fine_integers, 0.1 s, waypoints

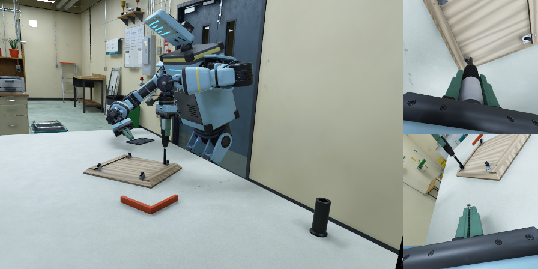R 433 60 70, -15 91 -39, 91 -3 -42, 2. L 407 403 164, -1 1 -100, 0 -100 -1, 31. Base. Camera 966 1506 419, -55 -81 -20, -83 55 6
43345,6045,7024,-16360,-11923,-6069,157,40737,40331,16369,-31336,30,229,3126,0,0,0

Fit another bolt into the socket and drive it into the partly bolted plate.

44841,8588,7734,-12507,-13894,-9564,27,40711,40354,15547,-31398,-37,92,35,-13,0,0
